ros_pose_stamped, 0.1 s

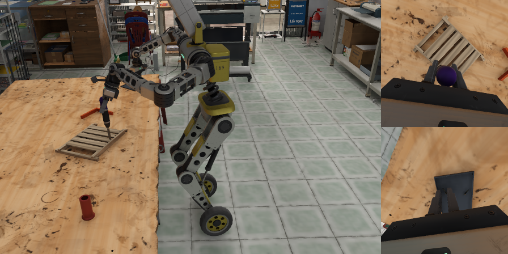R 330 -547 796, 0 0 -100, 70 72 0, 14. L 548 199 956, 44 1 -90, -3 -100 -2, 32. Base. Camera 433 1784 1664, -17 -87 -47, -98 20 -2
right_pose: {position: {x: 0.3301, y: -0.5468, z: 0.7957}, orientation: {x: -0.377, y: -0.926, z: -0.002, w: 0.001}}
right_gripper: {position: 0.0143}
left_pose: {position: {x: 0.5484, y: 0.1989, z: 0.9564}, orientation: {x: -0.974, y: 0.019, z: -0.227, w: 0.007}}
left_gripper: {position: 0.0316}
base: {forward: 0.0000, left: 0.0000, turn_left: 0.000}

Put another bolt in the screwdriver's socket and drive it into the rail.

right_pose: {position: {x: 0.3306, y: -0.5467, z: 0.7955}, orientation: {x: -0.377, y: -0.926, z: -0.002, w: 0.001}}
left_pose: {position: {x: 0.5497, y: 0.1995, z: 0.9574}, orientation: {x: -0.973, y: 0.019, z: -0.229, w: 0.007}}
left_gripper: {position: 0.0003}
